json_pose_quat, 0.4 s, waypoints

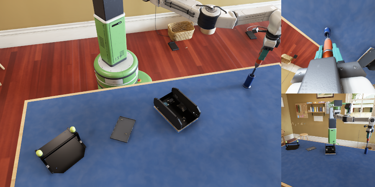R 944 289 1008, -1 0 -100, 42 -91 0, 30. Base. Camera 1223 -874 1819, -49 44 -75, 67 74 0
{"arm": {"position": [0.944, 0.289, 1.008], "rotation": [0.002, 0.976, 0.217, -0.003], "gripper": 0.030}, "base": [0.000, 0.000, 0.000]}

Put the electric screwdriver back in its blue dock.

{"arm": {"position": [0.943, 0.288, 0.953], "gripper": 0.000}, "base": [0.000, 0.000, 0.001]}
